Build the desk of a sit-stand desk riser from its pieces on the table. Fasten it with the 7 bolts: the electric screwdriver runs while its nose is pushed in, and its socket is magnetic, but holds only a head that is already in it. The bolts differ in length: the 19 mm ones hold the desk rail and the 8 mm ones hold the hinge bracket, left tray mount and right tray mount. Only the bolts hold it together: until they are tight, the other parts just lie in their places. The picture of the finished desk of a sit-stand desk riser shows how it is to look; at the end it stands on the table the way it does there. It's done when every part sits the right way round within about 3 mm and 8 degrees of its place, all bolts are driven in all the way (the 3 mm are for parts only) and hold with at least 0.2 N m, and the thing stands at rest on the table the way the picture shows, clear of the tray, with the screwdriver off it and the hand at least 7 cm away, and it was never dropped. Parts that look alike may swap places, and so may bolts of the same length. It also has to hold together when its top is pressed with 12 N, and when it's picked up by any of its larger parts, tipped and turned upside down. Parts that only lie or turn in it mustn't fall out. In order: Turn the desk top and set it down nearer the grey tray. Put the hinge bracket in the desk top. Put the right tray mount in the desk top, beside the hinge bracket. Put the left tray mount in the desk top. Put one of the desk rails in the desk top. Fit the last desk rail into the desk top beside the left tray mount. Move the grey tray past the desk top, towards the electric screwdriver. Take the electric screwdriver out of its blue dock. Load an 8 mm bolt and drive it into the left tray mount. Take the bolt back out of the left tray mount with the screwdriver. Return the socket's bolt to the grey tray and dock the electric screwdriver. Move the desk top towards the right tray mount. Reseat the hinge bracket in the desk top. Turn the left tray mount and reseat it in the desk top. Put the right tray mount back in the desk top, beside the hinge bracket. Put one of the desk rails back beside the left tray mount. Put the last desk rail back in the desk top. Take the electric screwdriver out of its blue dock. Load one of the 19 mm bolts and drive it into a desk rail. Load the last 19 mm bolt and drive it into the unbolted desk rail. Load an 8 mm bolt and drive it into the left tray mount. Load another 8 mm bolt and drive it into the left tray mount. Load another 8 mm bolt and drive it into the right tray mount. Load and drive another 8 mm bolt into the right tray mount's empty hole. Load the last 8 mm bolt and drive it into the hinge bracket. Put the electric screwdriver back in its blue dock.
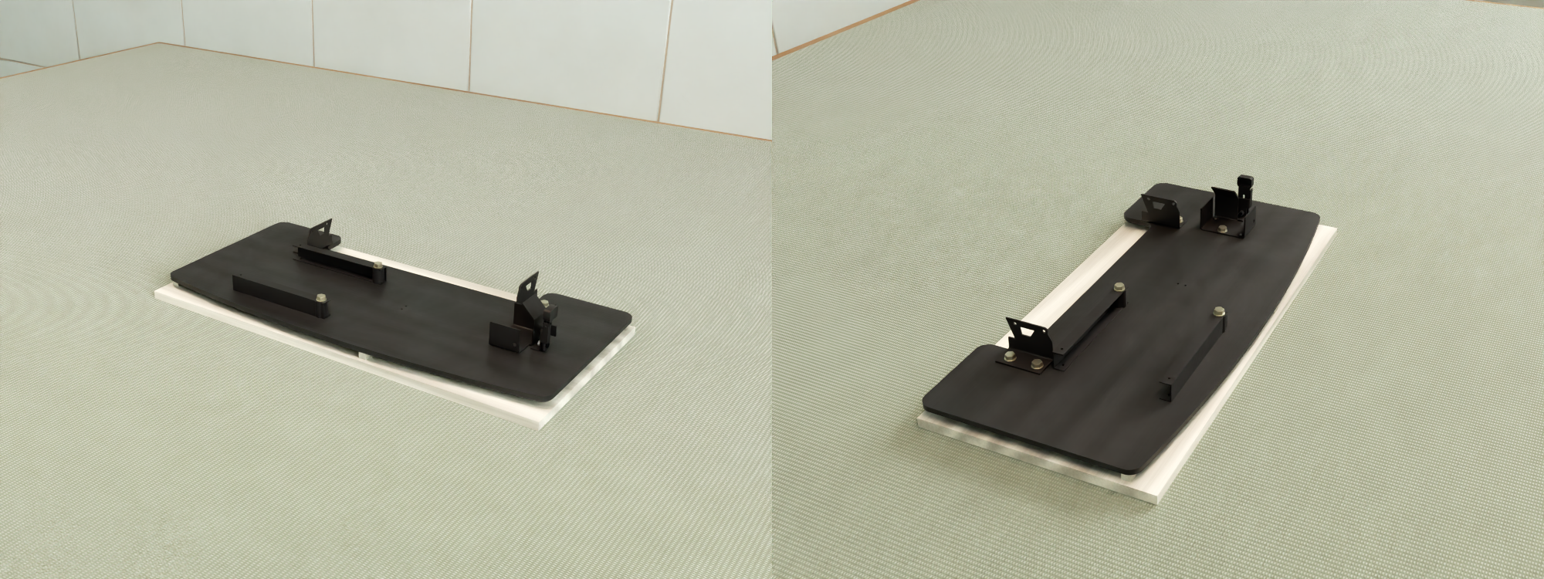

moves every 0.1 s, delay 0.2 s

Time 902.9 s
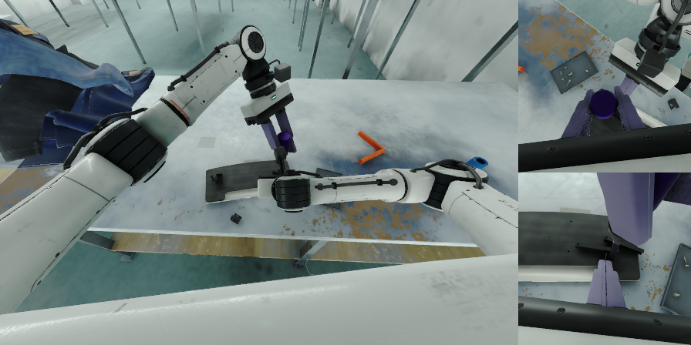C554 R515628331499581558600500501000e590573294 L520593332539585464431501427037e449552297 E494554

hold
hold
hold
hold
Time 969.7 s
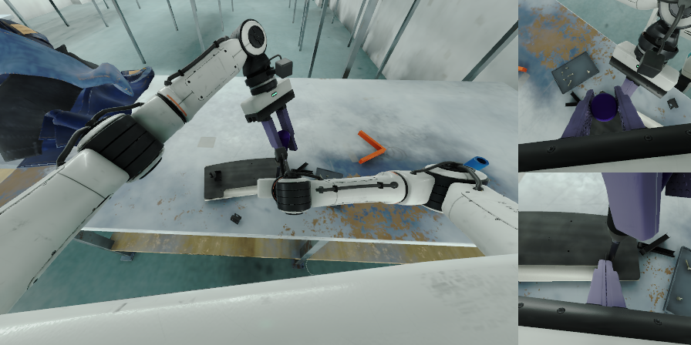C554 R514627332498579561600502501000e591574294 L520591332539585465431502427037e448550298 E494554

hold
hold
hold
hold
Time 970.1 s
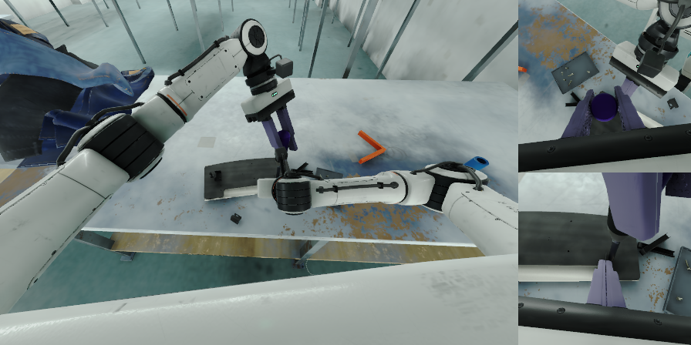C554 R514627332497579561600502501000e591574294 L520591332539585465431502427037e448550298 E494554

hold
hold
hold
hold
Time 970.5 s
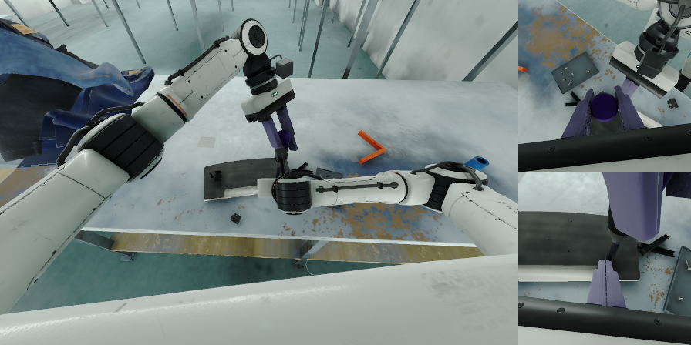C554 R514627332497579561600502501000e591574294 L520591332538586465431501427037e448550298 E494554

hold
hold
hold
hold
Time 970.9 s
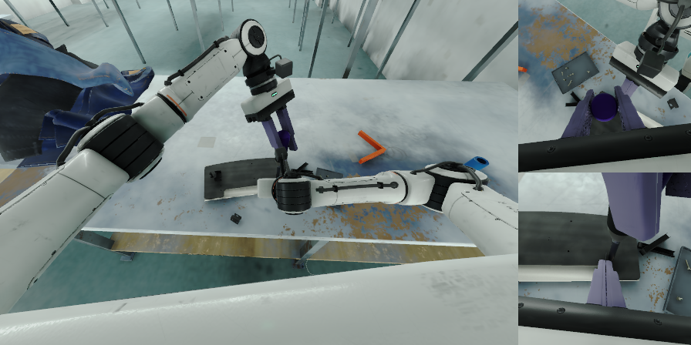C554 R514627332498579561600502501000e591574294 L520591332539585465431501427037e448550298 E494554

hold
hold
hold
hold
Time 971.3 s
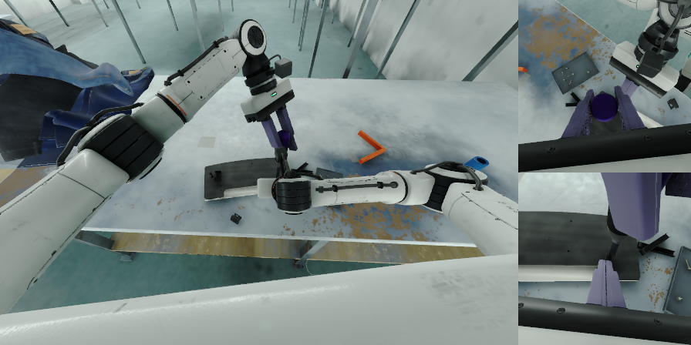C554 R514627332498579561600502501000e591574294 L520591332539585465431502427037e448550298 E494554

hold
hold
hold
hold
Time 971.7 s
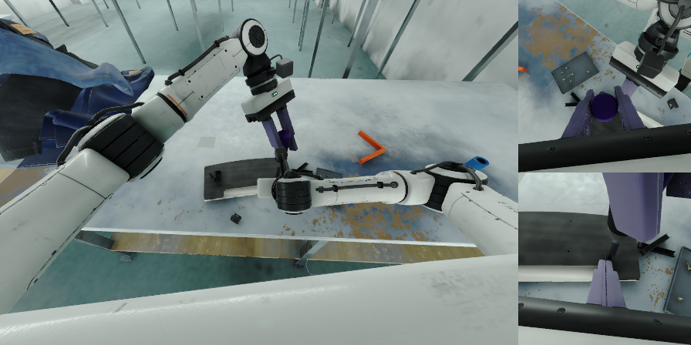C554 R514627332498579561600502501000e591574294 L520591332539585465431501427037e448550298 E494554

hold
R503510497 L497490500500500502500
R503511497 L495490500499500500500
R504512497 L494490500
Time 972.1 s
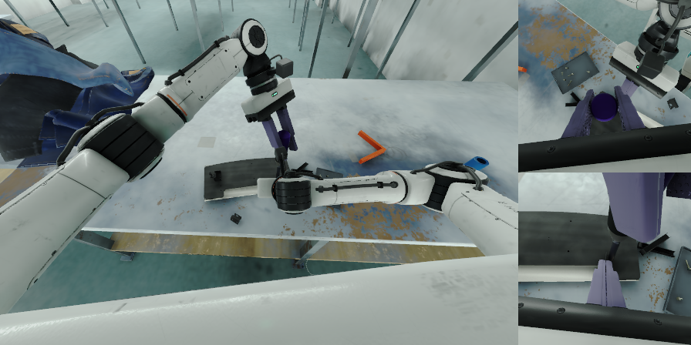C554 R514627332498579561600502501000e591574294 L520591332539585465431502427037e448550298 E494554

L495490500499500500500
R504513497 L495490500499500500500
R504512497 L495490500499500500500
L494490500499500500500
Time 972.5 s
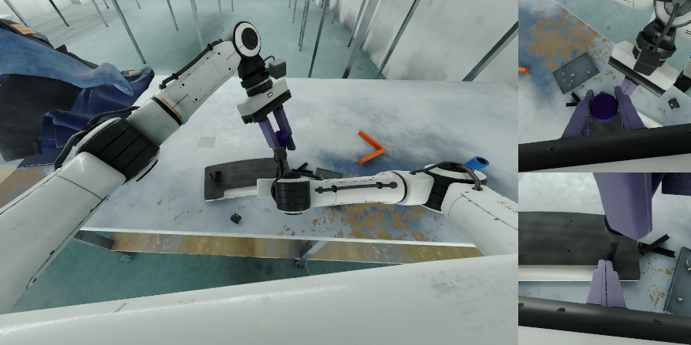C554 R514627332498579561600502502000e590574294 L518591332542584465432504427037e446551298 E494554

L494490501499500499500
L494490501
L495490501499500500500
L494490500500500499500
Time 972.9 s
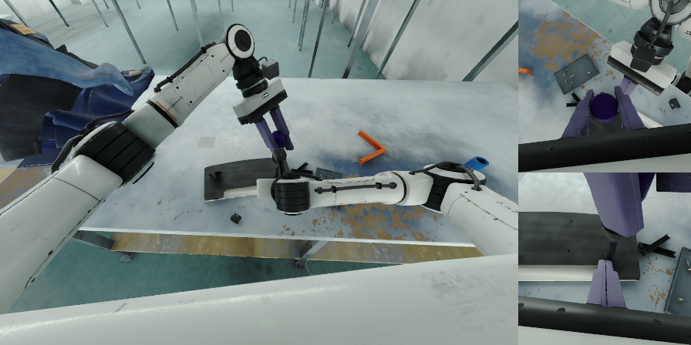C554 R513627332498579562600502502000e590574294 L517591332544582465432506427037e443553297 E494554

L494490500500500499500
L494490501
L494490501499500500490
L495491501500500500490
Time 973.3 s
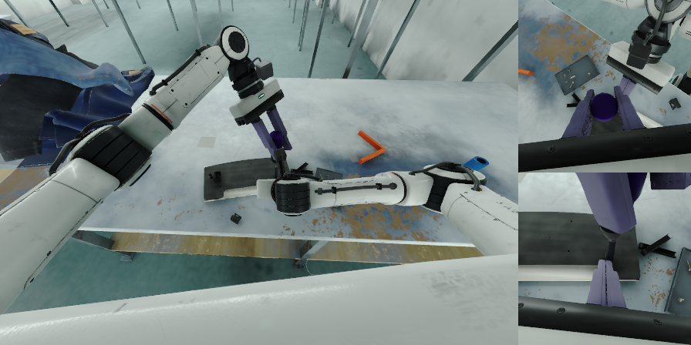C554 R513627332497579562600502502000e590574294 L516591332547581465432508427036e441554297 E494554

L496491501500500501490
R506512497 L496491501500500501490
L496491501500500501490
L496491501500500502490
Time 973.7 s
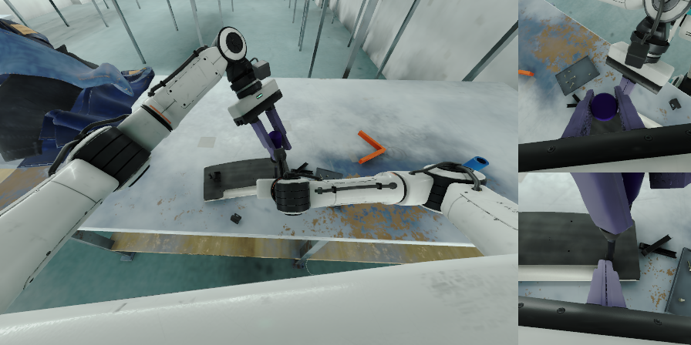C554 R513627332497579562600502502000e590574294 L516591332548580464432508427037e441555297 E494554

hold
hold
hold
hold
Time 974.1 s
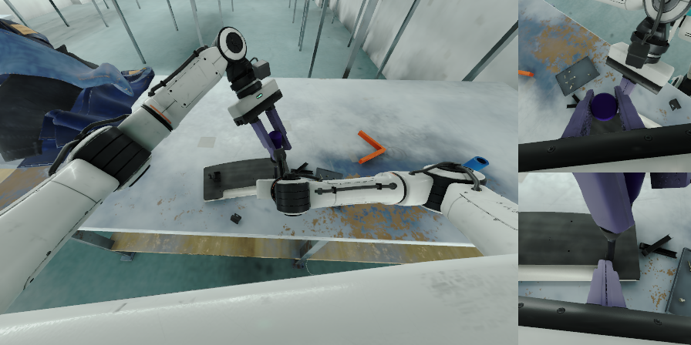C554 R513627332497579562600502503000e590574294 L516591332548580464432508427037e441555297 E494554

hold
L495491502501500501500
hold
L496492502501500502490
